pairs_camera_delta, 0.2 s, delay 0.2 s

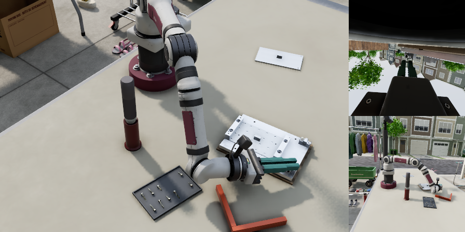R 297 122 991, 97 -1 24, -19 -69 70, 6. Camera 821, 1 -72 -69

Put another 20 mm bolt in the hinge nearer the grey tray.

position x=-1 y=+2 z=+2 grip=-6
